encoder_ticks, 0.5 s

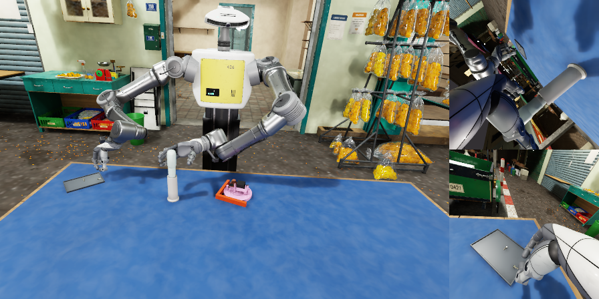R joints 10 63 -37 120 32 -115 173, 452 -521 48, 28 -14 -95, -55 -83 -4, 0, tips 18 39 122, 19 64 124, 7 47 80, -11 44 71. L joints 77 23 -117 103 -43 -60 38, 553 -155 159, 97 -25 -6, 26 96 14, 104, tips 9 10 133, 25 -113 135, 6 -113 135, -11 -113 131. Torso joints 726. Base. Camera 1391 39 628, -90 -1 -43, -3 100 5
2167,2769,1629,3415,2412,738,4012,0,18,39,122,19,64,124,7,47,80,-11,44,71,2927,2306,716,3225,1558,1363,2481,104,9,10,133,25,-113,135,6,-113,135,-11,-113,131,726,0,0,2048

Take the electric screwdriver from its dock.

2167,2771,1632,3418,2414,736,4012,0,18,39,122,19,63,124,7,47,80,-11,44,71,2943,2293,737,3098,1527,1461,2576,104,9,10,133,25,-113,135,6,-113,135,-12,-113,131,724,0,0,2048
